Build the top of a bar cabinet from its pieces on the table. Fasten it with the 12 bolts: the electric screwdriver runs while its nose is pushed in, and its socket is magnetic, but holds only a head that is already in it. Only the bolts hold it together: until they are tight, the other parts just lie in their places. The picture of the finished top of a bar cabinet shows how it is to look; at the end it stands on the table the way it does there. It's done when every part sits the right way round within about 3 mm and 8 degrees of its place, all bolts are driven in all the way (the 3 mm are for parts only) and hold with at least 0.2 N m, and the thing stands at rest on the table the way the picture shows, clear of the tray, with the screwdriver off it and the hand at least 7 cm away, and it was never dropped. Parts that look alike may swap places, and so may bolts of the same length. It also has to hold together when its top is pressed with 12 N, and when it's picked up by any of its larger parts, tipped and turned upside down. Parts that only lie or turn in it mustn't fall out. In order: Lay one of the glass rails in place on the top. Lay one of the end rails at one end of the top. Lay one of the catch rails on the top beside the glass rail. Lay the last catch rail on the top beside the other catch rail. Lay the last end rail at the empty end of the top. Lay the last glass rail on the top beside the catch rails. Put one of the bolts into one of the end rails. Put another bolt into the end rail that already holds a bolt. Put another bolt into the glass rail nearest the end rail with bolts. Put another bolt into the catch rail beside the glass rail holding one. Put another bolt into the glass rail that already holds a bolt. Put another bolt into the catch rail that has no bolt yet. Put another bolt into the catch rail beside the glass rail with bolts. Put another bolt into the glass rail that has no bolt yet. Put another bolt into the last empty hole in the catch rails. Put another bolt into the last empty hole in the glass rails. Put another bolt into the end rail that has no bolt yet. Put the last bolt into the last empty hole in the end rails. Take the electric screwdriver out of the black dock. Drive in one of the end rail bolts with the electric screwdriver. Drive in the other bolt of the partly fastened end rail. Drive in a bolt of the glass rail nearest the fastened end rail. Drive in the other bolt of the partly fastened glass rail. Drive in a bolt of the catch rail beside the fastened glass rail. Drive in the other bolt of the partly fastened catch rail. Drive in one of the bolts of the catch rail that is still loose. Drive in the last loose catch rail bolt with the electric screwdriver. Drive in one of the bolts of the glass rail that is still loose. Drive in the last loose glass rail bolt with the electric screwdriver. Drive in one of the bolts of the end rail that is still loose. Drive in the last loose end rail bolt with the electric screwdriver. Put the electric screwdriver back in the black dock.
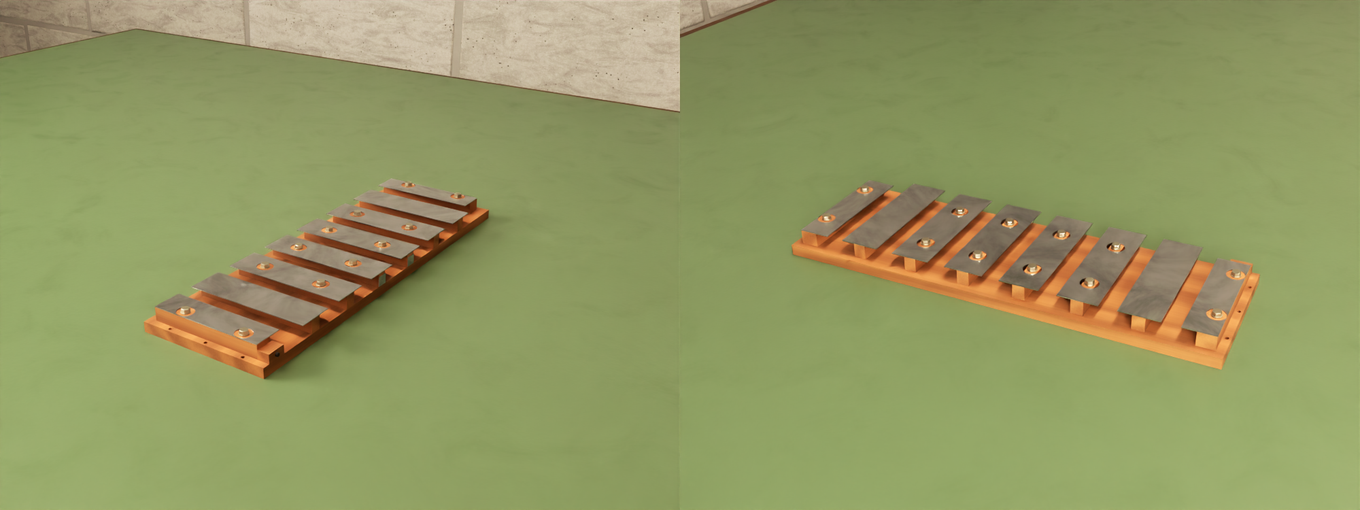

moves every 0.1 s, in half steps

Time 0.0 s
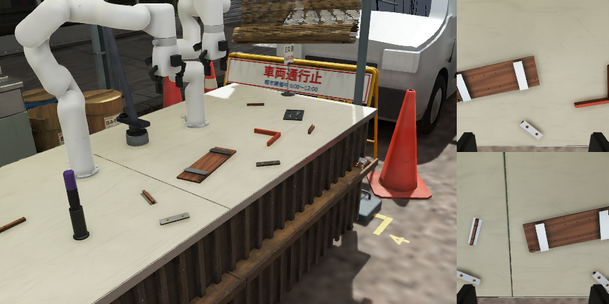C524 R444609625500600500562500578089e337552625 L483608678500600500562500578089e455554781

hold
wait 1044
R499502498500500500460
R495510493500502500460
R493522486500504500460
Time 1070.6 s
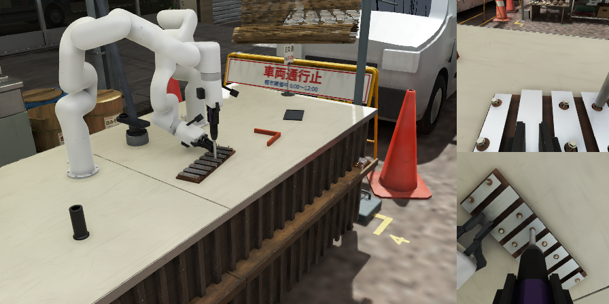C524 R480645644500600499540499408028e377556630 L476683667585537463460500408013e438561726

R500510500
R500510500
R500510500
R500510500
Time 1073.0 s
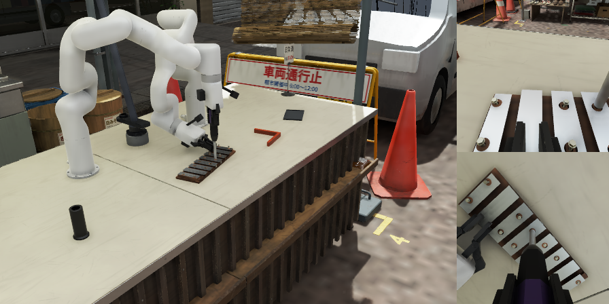C524 R480646644500600499540499408028e378557630 L476683667585537463460500408013e438561726

hold
R500512500
hold
hold
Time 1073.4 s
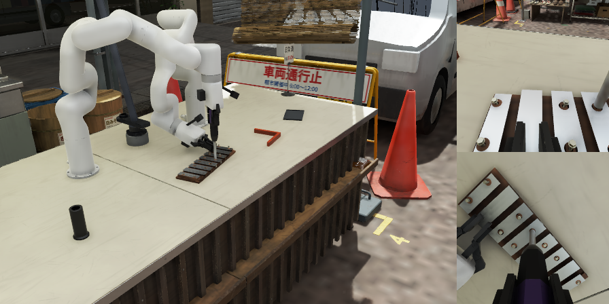C524 R481647644500600499540499408028e378557630 L476683667585537463460500408013e438561726

hold
R497512499
hold
hold
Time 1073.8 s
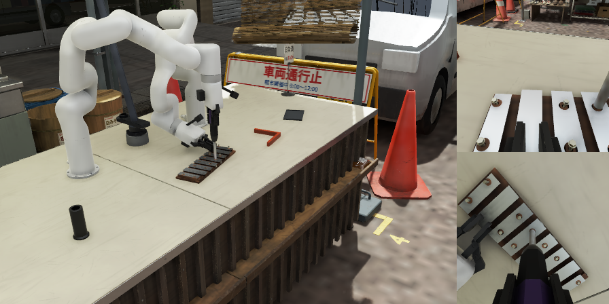C524 R480647644500600499540499408028e378557630 L476683667585537463460500408013e438561726

R500512500
hold
hold
hold
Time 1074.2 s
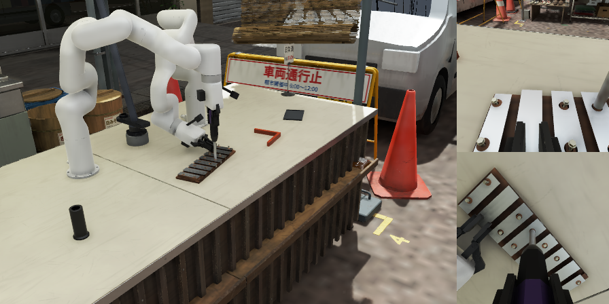C524 R480647644500600499540499408028e378557630 L476683667585537463460500408013e438561726

hold
hold
R499512498
hold
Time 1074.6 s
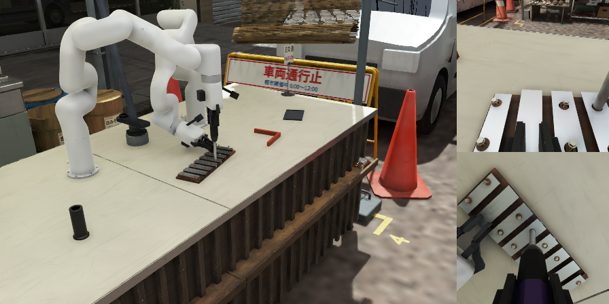C524 R480647644500600499540499408028e378557630 L476683667585537463460500408013e438561726

hold
hold
hold
R500512500
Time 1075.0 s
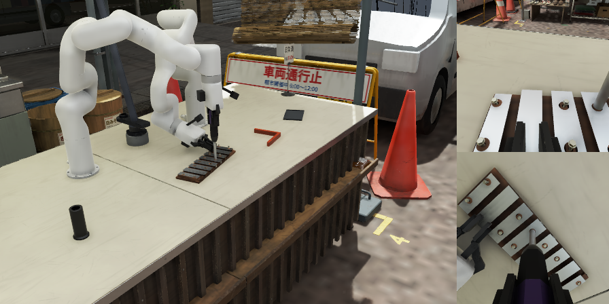C524 R480647644500600499540500408028e378557630 L476683667585537463460500408013e438561726

hold
hold
hold
hold
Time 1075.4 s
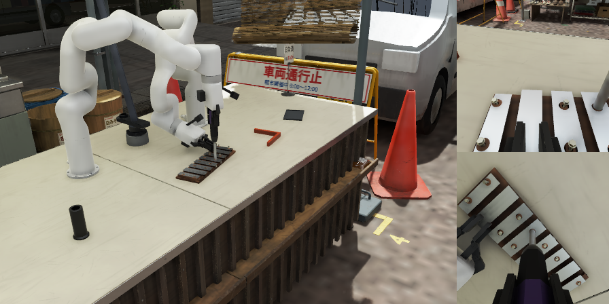C524 R480647644500600499540499408028e379557630 L476683667585537463460500408013e438561726

R497512499
hold
hold
R500512500
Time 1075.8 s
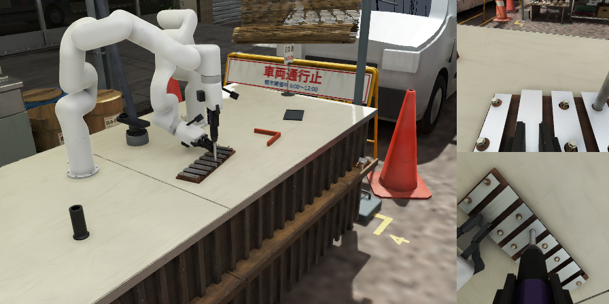C524 R480647644500600499540499408028e378557630 L476683667585537463460500408013e438561726

hold
hold
hold
hold
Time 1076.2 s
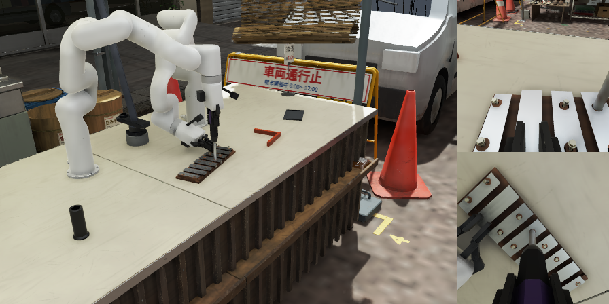C524 R480647644500600499540499408028e378557630 L476683667585537463460500408013e438561726

R499512498
hold
hold
hold
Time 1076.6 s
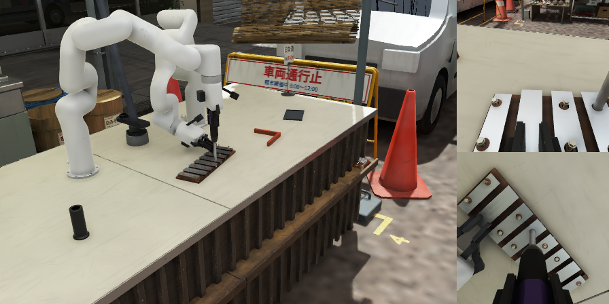C524 R480647644500600499540499408028e378557630 L476683667585537463460500408013e438561726

hold
hold
hold
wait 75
R500506500
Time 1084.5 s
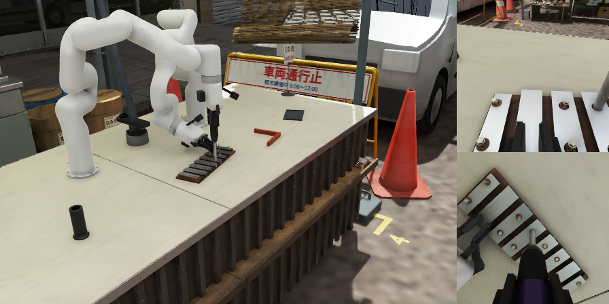C524 R480647644500600499540499408028e378557630 L476683667585537463460500408013e438561726

R500498500
R498482501
R497466499
R492460503
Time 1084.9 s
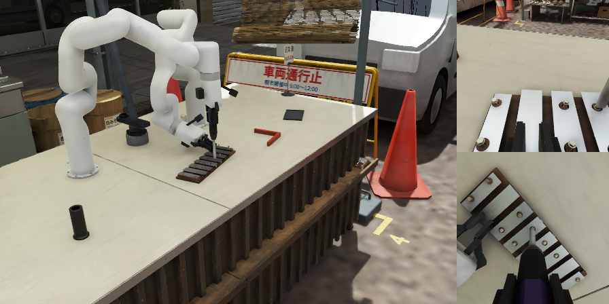C524 R480643644501600499539499408028e377556630 L476683667585537463460500408013e438561726

R487470506
R467492513
R450496520
R450498522
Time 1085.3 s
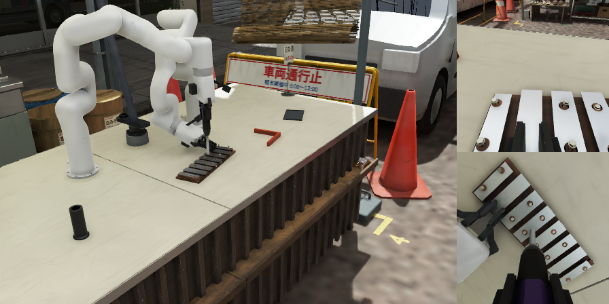C524 R472641647501600499540499408028e370554632 L476683667585537463460500408013e438561726

R464506515
R479506505
R491502504
hold
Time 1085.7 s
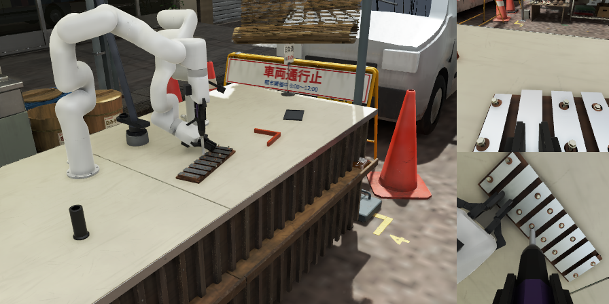C524 R468642648500600499539499408028e365553634 L476683667585537463460500408013e438561726

R500500500
hold
hold
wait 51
R505502504
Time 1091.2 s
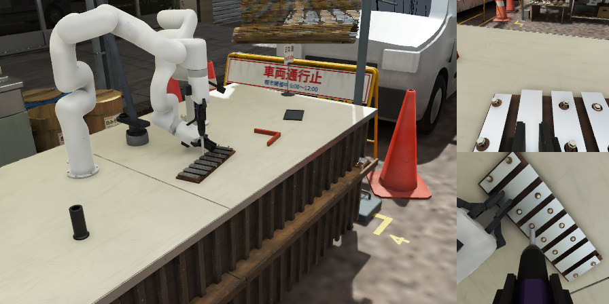C524 R468642648500600499540499408028e365553634 L476683667585537463460500408013e438561726

R509506506
R506506505
R504502502
R503500501
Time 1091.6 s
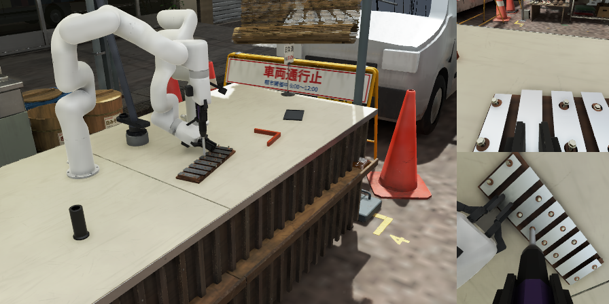C524 R469644649500600499540499408028e367553633 L476683667585537463460500408013e438561726

R501502502
hold
R501500502
R504500502
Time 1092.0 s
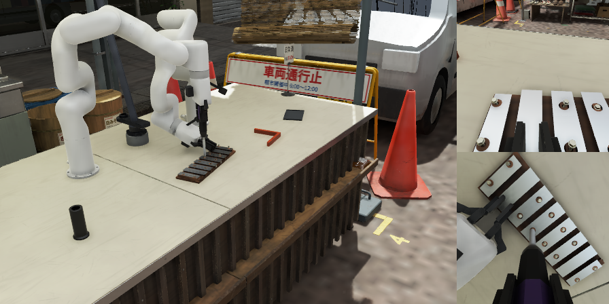C524 R469644650500600499540499408028e368553633 L476683667585537463460500408013e438561726

R506500501
R502500499
R498500497
R495500496
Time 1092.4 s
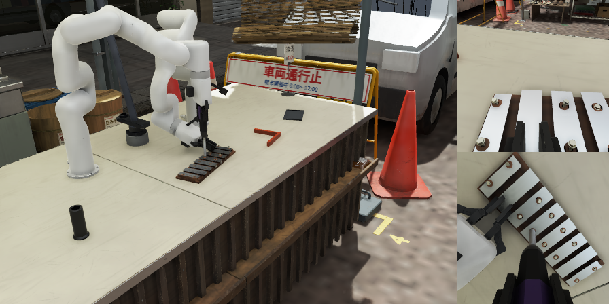C524 R470644650500600499540499408028e368553633 L476683667585537463460500408013e438561726

hold
hold
hold
R500502500
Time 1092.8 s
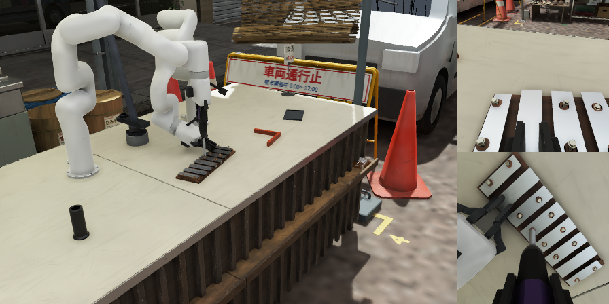C524 R469644649500600500540499408028e367553633 L476683667585537463460500408013e438561726

hold
R497500499
hold
R500500500
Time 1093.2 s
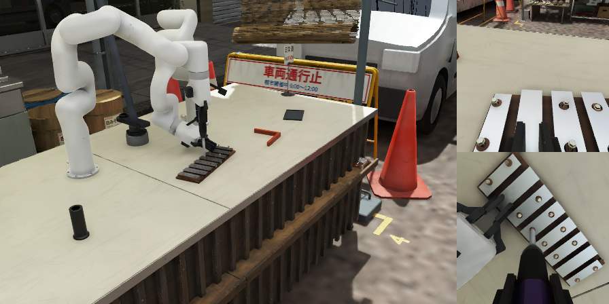C524 R469645649501600499540499408028e367553633 L476683667585537463460500408013e438561726

hold
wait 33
R500502500
R500504500
R500508500
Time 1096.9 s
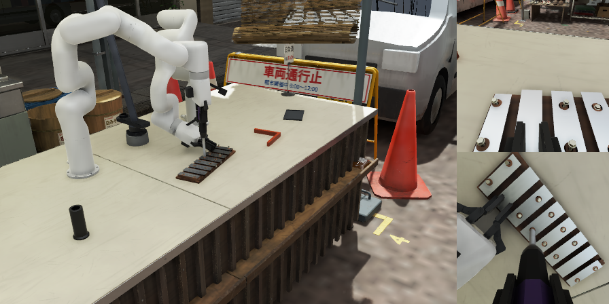C524 R469645649500600499540499408028e368553633 L476683667585537463460500408013e438561726

R500510500
R500510500
R500510500
R497510499
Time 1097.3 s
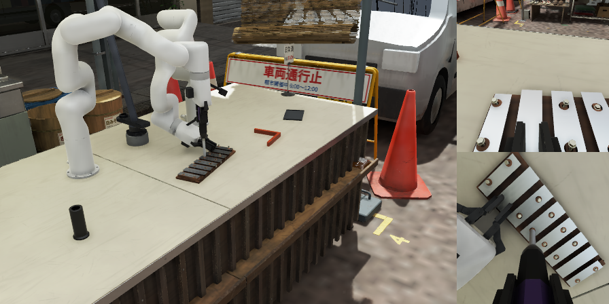C524 R469645649500600499540499408028e368553633 L476683667585537463460500408013e438561726

R497510499
R497512499
R500512500
hold
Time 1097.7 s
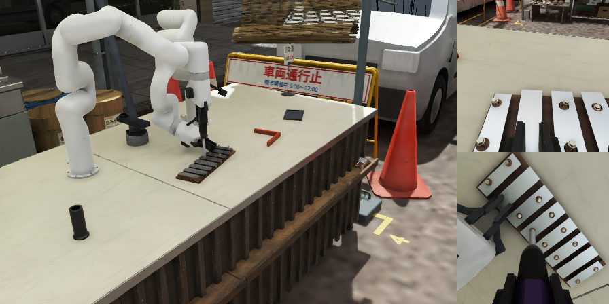C524 R469646649500600499540499408028e368553633 L476683667585537463460500408013e438561726

hold
R497512499
hold
hold
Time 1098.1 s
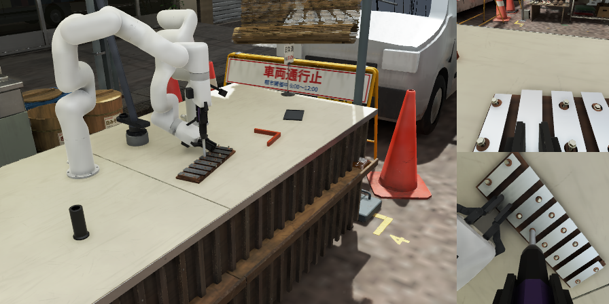C524 R469646649500600499540499408028e368553633 L476683667585537463460500408013e438561726

R500512500
hold
hold
R497512499
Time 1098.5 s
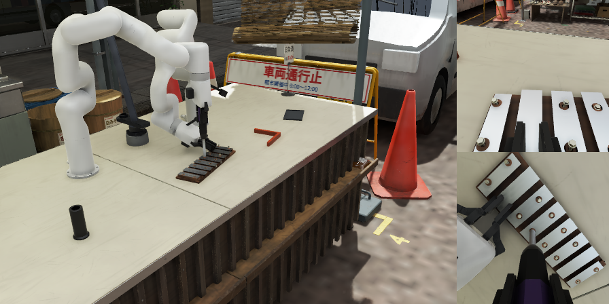C524 R469646649500600499540499408028e369553633 L476683667585537463460500408013e438561726

hold
hold
hold
hold
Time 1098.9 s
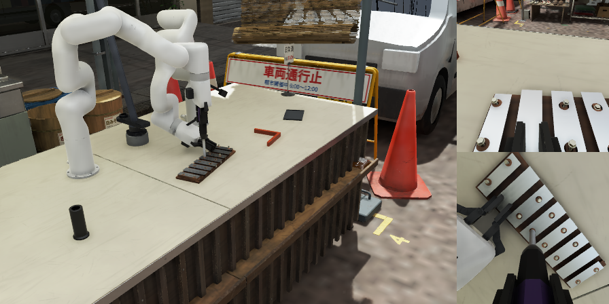C524 R469646649500600499540499408028e368553633 L476683667585537463460500408013e438561726

hold
R499512498
hold
R497512499
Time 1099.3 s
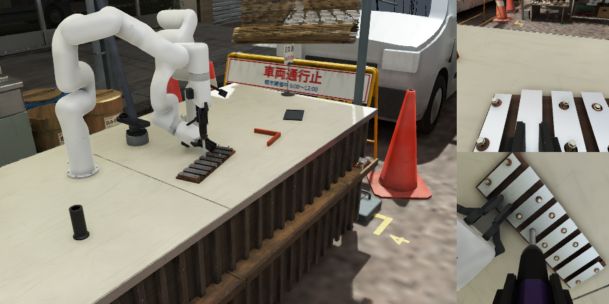C524 R469646649500600499540499408028e368553633 L476683667585537463460500408013e438561726

R498512501
hold
hold
R497512499
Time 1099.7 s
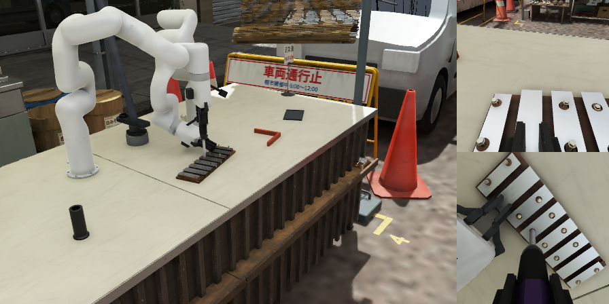C524 R469647649500600499540499408028e369553633 L476683667585537463460500408013e438561726

hold
R499512498
hold
hold
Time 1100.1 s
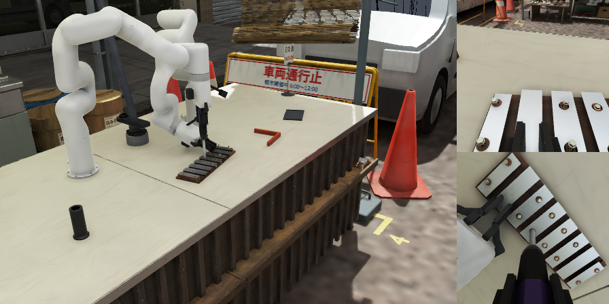C524 R469647649500600499540499408028e369553633 L476683667585537463460500408013e438561726

R497512499
hold
hold
hold
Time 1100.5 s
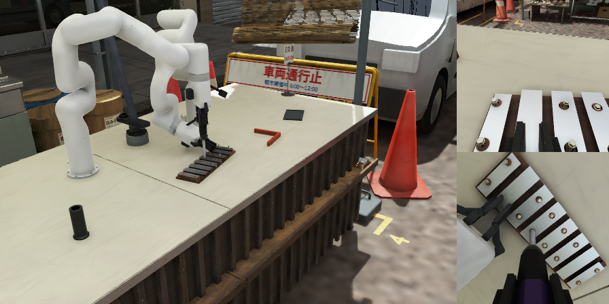C524 R469647649500600499540499408028e368553633 L476683667585537463460500408013e438561726

R500514500
hold
R497512499
R497512499
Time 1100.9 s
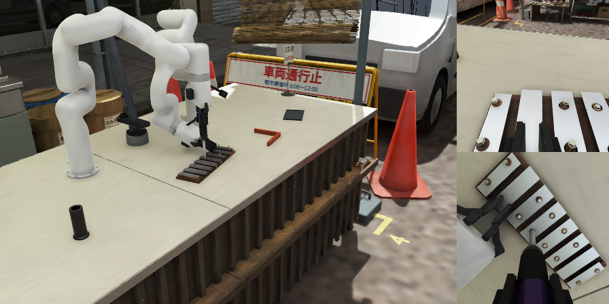C524 R469647649500600499540499408028e369553633 L476683667585537463460500408013e438561726

hold
hold
hold
hold
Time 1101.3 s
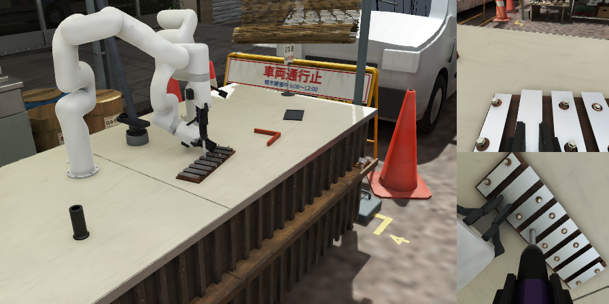C524 R469647649500600499540499408028e369553633 L476683667585537463460500408013e438561726

hold
R497512499
hold
hold
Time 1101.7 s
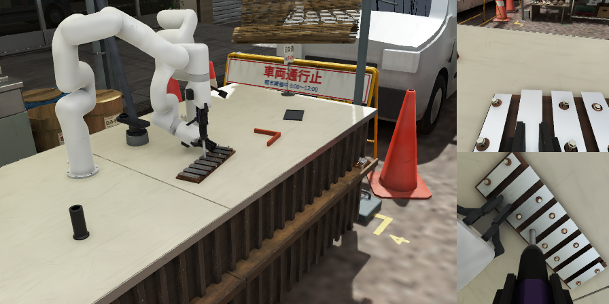C524 R469647649500600499540499408028e369553633 L476683667585537463460500408013e438561726

hold
R499512498
hold
hold
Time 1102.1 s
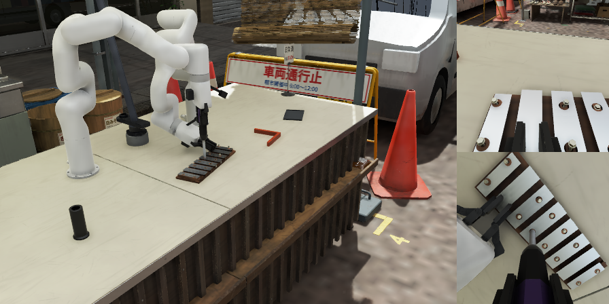C524 R469647649500600499540499408028e369553633 L476683667585537463460500408013e438561726

R497512499
hold
R498512501
hold
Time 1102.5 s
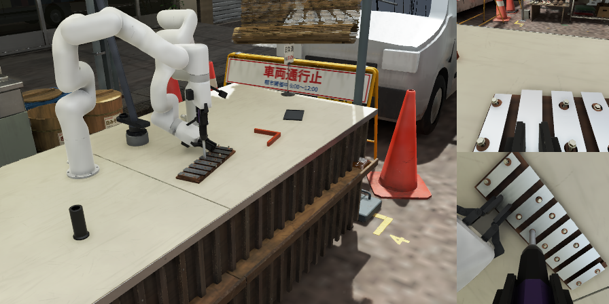C524 R469647649500600499540499408028e369553633 L476683667585537463460500408013e438561726

hold
R497512499
hold
hold
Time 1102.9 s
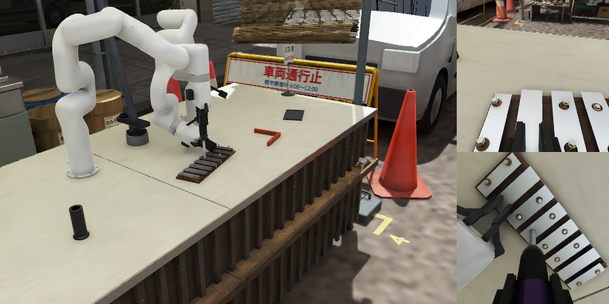C524 R469647649500600499540499408028e369553633 L476683667585537463460500408013e438561726

R499514498
hold
R497512499
hold
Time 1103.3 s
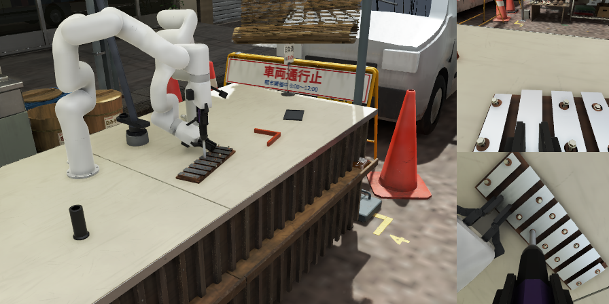C524 R469647649500600499540500408028e369553633 L476683667585537463460500408013e438561726

hold
hold
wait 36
R499508498
R499500498
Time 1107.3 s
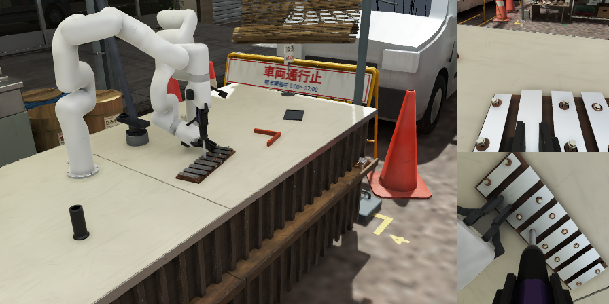C524 R469647649500600499540499408028e369553633 L476683667585537463460500408013e438561726

R498486501
R499472498
R500460500
R505464504500494500500
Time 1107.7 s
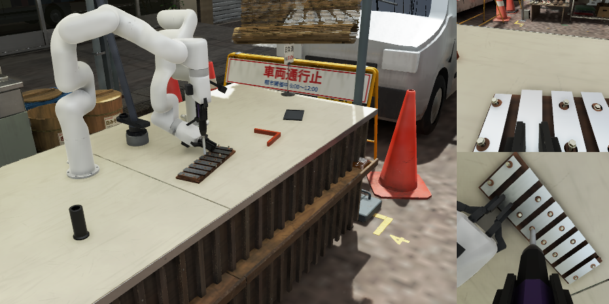C524 R469641649501600499540499408028e367553633 L476683667585537463460500408013e438561726

R504486509500488500500
R505496514500478500500
R510496518500470500500
R511498519500466500500
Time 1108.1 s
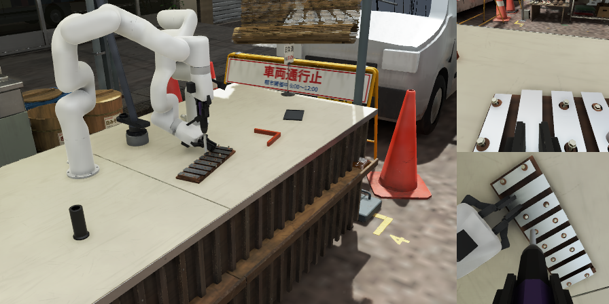C524 R471641652500600499556499417028e368553634 L476683667585537463460500408013e438561726

R510500518500466500500
R510500518500466500500
R509500516502472499500
R506504513502480499500
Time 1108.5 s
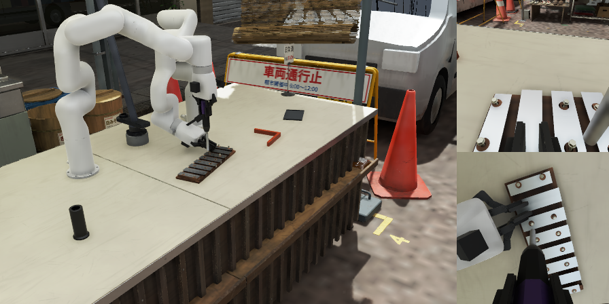C524 R472641656501600500573499432028e370554633 L476683667585537463460500408013e438561726

R502508506500488500500
hold
hold
hold
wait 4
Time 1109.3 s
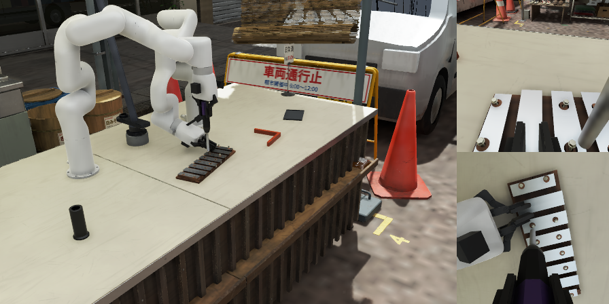C524 R472642656501600500575499434028e371554633 L476683667585537463460500408013e438561726

hold
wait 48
R502500503
R507506510
R508508512
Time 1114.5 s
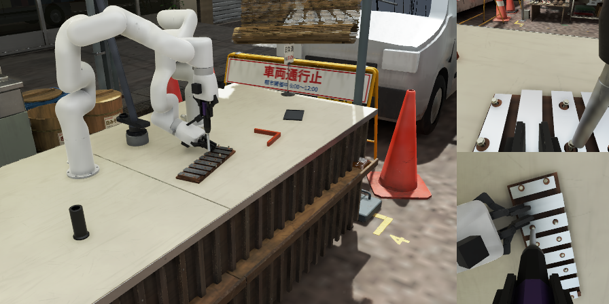C524 R473643658500600500575500434028e372554633 L476683667585537463460500408013e438561726

R505506507
hold
R502500499
R502502499
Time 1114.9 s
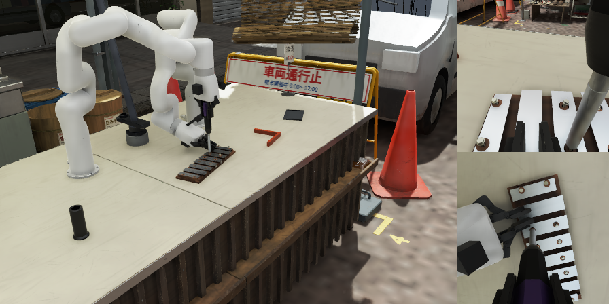C524 R474644658501600500575500434028e373555633 L476683667585537463460500408013e438561726

R503502498
R503500498
R503500498
hold
